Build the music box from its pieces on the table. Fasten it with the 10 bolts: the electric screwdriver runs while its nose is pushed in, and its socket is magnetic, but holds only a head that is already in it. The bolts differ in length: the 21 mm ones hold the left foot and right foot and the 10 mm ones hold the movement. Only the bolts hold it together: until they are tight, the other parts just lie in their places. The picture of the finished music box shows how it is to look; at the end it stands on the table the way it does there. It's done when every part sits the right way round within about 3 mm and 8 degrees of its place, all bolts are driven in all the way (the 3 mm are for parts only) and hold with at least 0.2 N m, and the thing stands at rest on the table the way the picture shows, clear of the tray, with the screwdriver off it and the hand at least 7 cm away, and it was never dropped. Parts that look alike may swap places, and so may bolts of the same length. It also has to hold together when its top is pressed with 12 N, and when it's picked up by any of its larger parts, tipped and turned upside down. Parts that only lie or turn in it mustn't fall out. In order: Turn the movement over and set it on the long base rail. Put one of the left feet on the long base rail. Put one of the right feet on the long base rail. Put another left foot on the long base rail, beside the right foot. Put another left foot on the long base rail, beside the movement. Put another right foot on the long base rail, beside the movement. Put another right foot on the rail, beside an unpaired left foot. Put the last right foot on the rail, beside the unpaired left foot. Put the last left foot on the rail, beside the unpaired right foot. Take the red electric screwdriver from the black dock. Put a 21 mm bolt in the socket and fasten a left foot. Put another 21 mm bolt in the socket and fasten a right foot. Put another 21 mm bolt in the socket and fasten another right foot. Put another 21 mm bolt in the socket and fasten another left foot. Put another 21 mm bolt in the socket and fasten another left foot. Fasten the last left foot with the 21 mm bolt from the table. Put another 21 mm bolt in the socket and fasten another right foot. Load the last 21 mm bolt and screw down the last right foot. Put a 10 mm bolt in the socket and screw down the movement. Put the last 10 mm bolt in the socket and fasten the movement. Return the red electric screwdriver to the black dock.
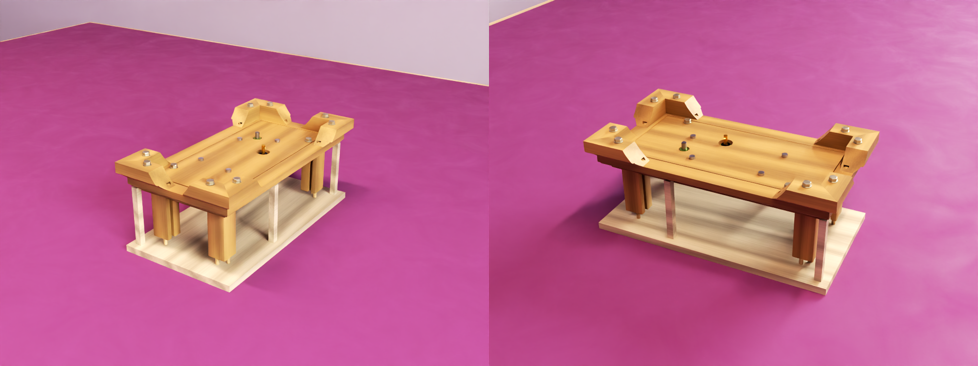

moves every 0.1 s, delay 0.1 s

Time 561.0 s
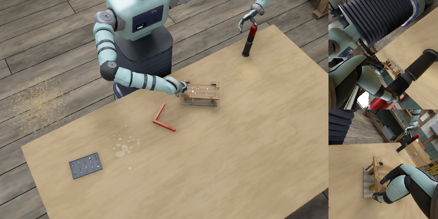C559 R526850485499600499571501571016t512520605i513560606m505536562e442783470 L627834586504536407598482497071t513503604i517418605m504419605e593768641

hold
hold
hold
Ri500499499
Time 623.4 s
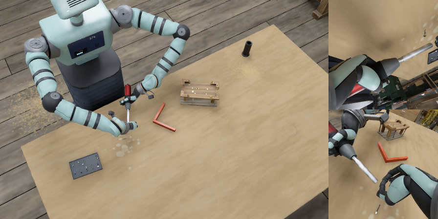C559 R458858437468590530593523529000t515537589i517544591m505538553e384785431 L447851471416486447525404486000t512466601i517460602m504463601e526796542

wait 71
Rt500499499i500500498m500499503
Rt499493501i499505500m500500506
Rt499490501i499508501m500499508
Ri499507501m500499506
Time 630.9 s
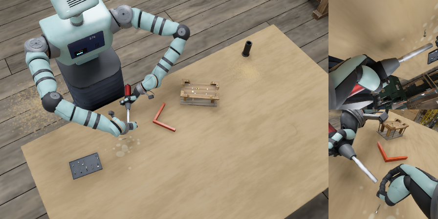C559 R458858437468590530593524528000t515535589i516546591m505537556e384785431 L447851471416486447525404486000t512466601i517460602m504463601e526796542

Rm500500504
Ri499501500m500500502
hold
hold
hold
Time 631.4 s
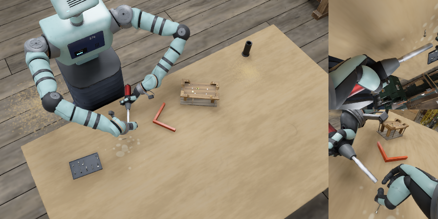C559 R458858437468590530593524528005t514527590i515552592m505536562e384785431 L447851471416486447525404486000t512466601i517460602m504463601e526796542

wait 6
R499499499 L500497501
R499500492 L506496500
R497500483500500499500 L514494500
R490499472499500497500 L524493500
R481498465498499496500 L532491500
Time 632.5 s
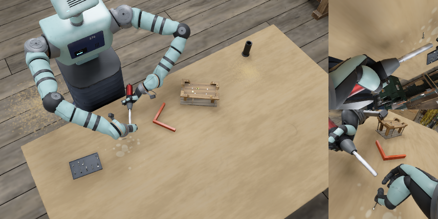C559 R457858433469590530593523528005t514527590i515552592m505536562e385787431 L451850471416486447525404486000t512466601i517460602m504463601e526795544

R471496464498499496500 L537490500
R463493466498499496500 L539489500
R458492468498499495500 L536489500
R457493471499499495500 L532490500
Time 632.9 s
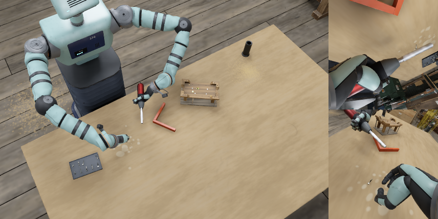C559 R446857417474593527594518529005t514527590i515552592m505536562e375787427 L467847470416486447524404486000t512466601i517460602m504463601e528791551

R456494473499499496500 L525491500
R455495475499500496500 L517493500
R454496476498500496500 L508495500
R453498477498499496500
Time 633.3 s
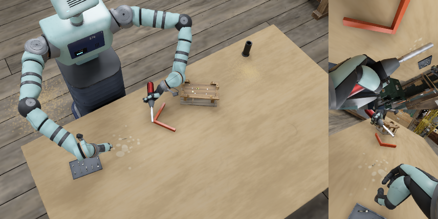C559 R427855404481595525595512529005t514527590i515552592m505536562e358785424 L479844470416486447524404486000t512466601i517460602m504463601e528789554

R453501477499499496500
R455504478499499496500
R461512481498499495500
R469519485498499495500
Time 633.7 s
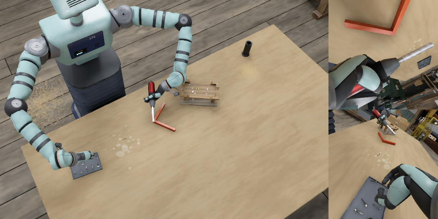C559 R407856394487597522595506530005t514527590i515552592m505536562e344786424 L480843470416486447524404486000t512466601i517460602m504463601e528789554

R481521492
R493519498499500499500
R499511501 L500498501
hold
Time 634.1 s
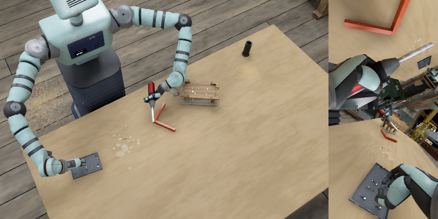C559 R398866389492597521595501531005t514527590i515552592m505536562e342793425 L479843470416486447524404486000t512466601i517460602m504463601e528789554

hold
hold
hold
hold
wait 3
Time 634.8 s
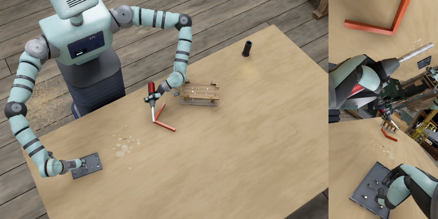C559 R398867389492598520595502531005t514527590i515552592m505536562e342794425 L480843470416486447524404486000t512466601i517460602m504463601e528789554

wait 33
R498501505500498500500
R496507511500496500500
R496511513499496500500
R497510511500497500500
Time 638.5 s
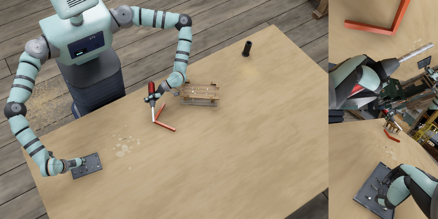C559 R397869392491598520594502534005t514527590i515552592m505536562e342794425 L480843470416486447524404486000t512466601i517460602m504463601e528789554

R498509507500498500500
R499508504
R499506503t500502500i500498500
R500503502t501504499i501496499m500500499
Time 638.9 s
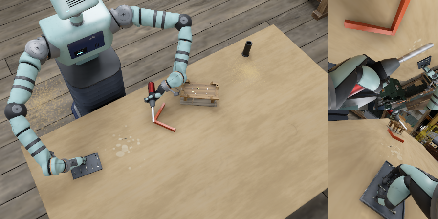C559 R397874394490598519593502537005t514527590i515552592m505536562e341796426 L480843470416486447524404486000t512466601i517460602m504463601e528789554

Rt501506498i501495498m500500497
R498502501t501506498i501495498
Rm500500497
Rm500500497
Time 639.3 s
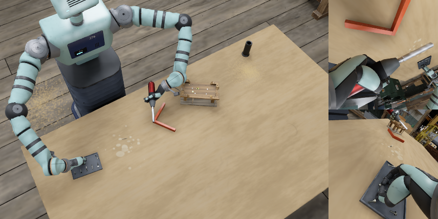C559 R397874394491598519593502537000t515533588i516546589m505536560e341797426 L480843470416486447524404486000t512466601i517460602m504463601e528789554

R499500500500500500500t500503500i500498500
R499500501t500500501i500500501m500500497
Rt499500501i500499501
Rm500501499
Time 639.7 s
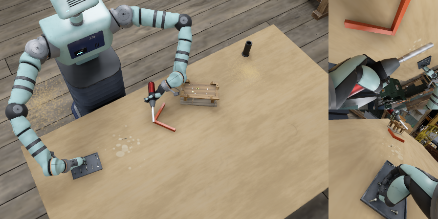C559 R397875394491598519593502537000t516534588i516546590m505537556e342797426 L480843470416486447524404486000t512466601i517460602m504463601e528789554

Rt500501500i500499500
hold
Ri500499500m500500501
hold
R499499501
R499497501
R498495501
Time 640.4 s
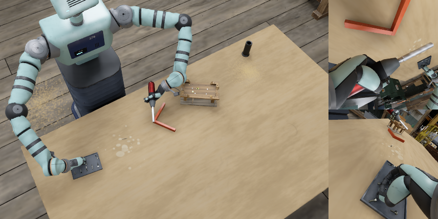C559 R397874394490598519593502537000t515534588i516545590m505537556e342797426 L480843470416486447524404486000t512466601i517460602m504463601e528789554

R498492502i500498499
R499489502t500502500
R500489501t500503499i501497499m500500499
R500490501t500504499i501496499m500500498
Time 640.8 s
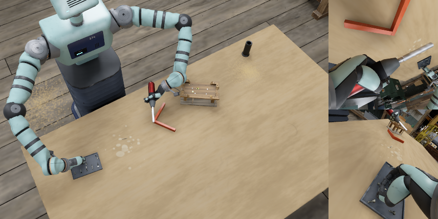C559 R397872394490598519593502537000t515534589i516545590m505537556e340795426 L480843470416486447524404486000t512466601i517460602m504463601e528789554

R500490501t500504498i501496498
R499491501t500505498i500495498m500500498
Rm500501498
Ri501495497
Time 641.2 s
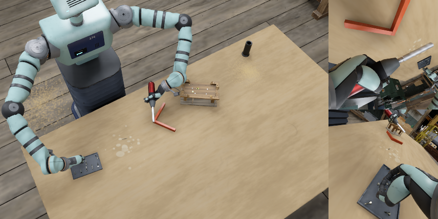C559 R397868394490598519593502537000t515534590i516545591m505537554e339793425 L480843470416486447524404486000t512466601i517460602m504463601e528789554

hold
hold
hold
hold
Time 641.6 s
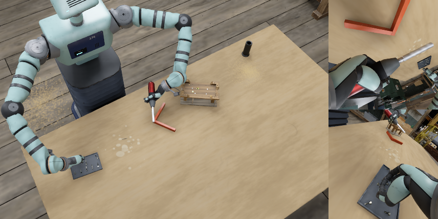C559 R397868394490598519593502537000t515534590i516545591m505538553e339793425 L480843470416486447524404486000t512466601i517460602m504463601e528789554

hold
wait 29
Rt501505498 Lt504480491
hold
hold
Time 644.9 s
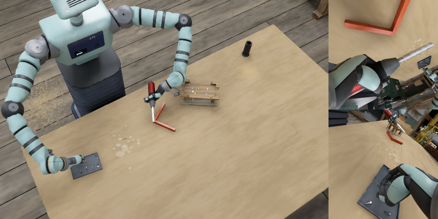C559 R397868394490598519593502537000t515534590i516545591m505538553e339793425 L480843470416486447524404486000t512466601i517460602m504463601e528789554

Rt501505497
hold
hold
hold
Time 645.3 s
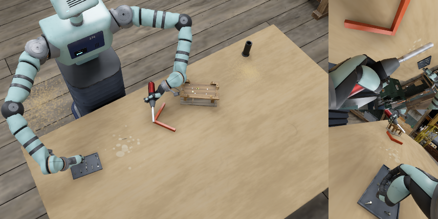C559 R397868394490598519593502537000t515534590i516545591m505538553e339793425 L480843470416486447524404486000t512466601i517460602m504463601e528789554

hold
R502498502 L497498500
R511495504501502500500 L491499495501501501500
R521493505502505500500 L484501489501502503500e497507480
R533492504503508500500 L475503482502504506500
R543491503504511500500 L468504477503506508500
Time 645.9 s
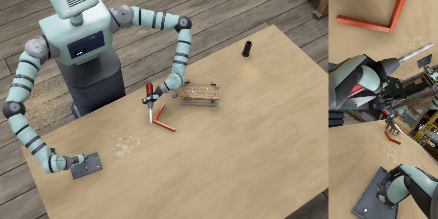C559 R402867395491597521594501533000t515534590i516545591m505538553e341793425 L476844467416484449527405485000t512466601i517460602m504463601e528791551

R547492503504513500500 L464506474503507510500
R547493503505515500500 L462506474503508510500
R549494505506516500500 L463505475503507509500
R549495508506516501500 L467502477502505508500e479519464
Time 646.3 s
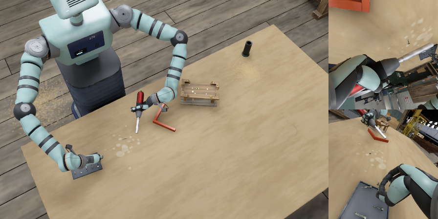C559 R422864396495595530599500515000t515534590i516545591m505538553e354795425 L461847456414473457539411477000t512466601i517460602m504463601e522801534

R548495512506517501500 L475501482502503506500
R543496517505517500500 L483500489501502503500
R530496522504514500500 L491498495
R518496526504510499500
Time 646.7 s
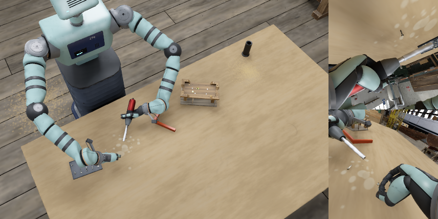C559 R444863401503592539599501490000t515534590i516545591m505538553e365796426 L450848448414466462546416472000t512466601i517460602m504463601e514808523

R509496523502506499500
R504496518 Lt503480491
R501495515
R501495513
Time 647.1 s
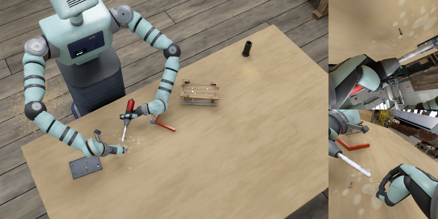C559 R450862410507591542598502480000t516534590i516545591m505538553e363793425 L449848448414466462546416472000t512466601i517460602m504463601e514808522

R500497508
hold
hold
hold
hold
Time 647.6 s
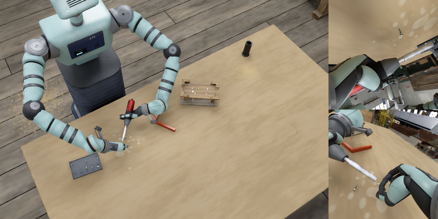C559 R450861413507590542598501480000t516534590i516545591m505538553e362792425 L449848448414466462546416472000t512466601i517460602m504463601e514808522

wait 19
Rt501505498
hold
hold
hold
hold
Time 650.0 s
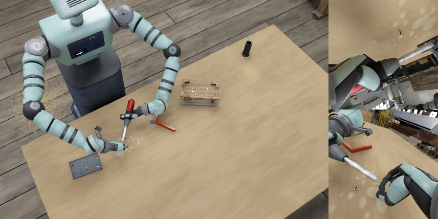C559 R450861413507590542598501480000t516534590i516545591m505538553e362792425 L449848448414466462546416472000t512466601i517460602m504463601e514808522

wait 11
R500498502499500498500
R501497502497500495500
R500495501495501493500
R500494501494501491500
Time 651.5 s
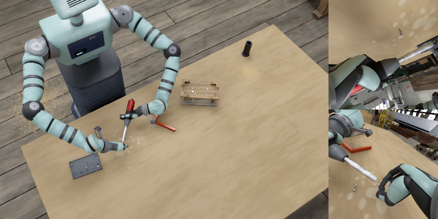C559 R451861413510591540598498480000t516534590i516545591m505538553e361792425 L449848448414466462546416472000t512466601i517460602m504463601e514808522

R500494501495500491500
R500496501496500493500
R500498501498500496500
R500498501
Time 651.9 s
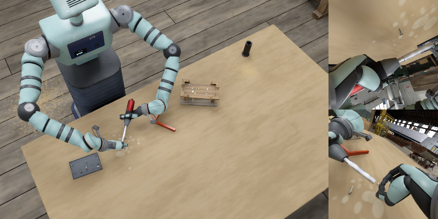C559 R451860413521592533597484480000t516534590i516545591m505538553e356794425 L449848448414466462546415472000t512466601i517460602m504463601e514808522

hold
hold
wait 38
R499499503
R498499505
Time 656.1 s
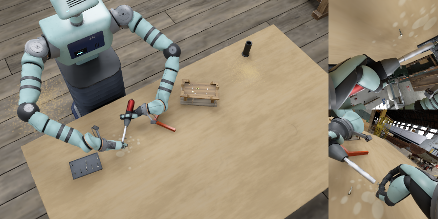C559 R451860413523592533597483481000t516534590i516545591m505538553e356795425 L449848448414466462546416472000t512466601i517460602m504463601e514808522

R498498505
R500497504
R501497503
R501498503
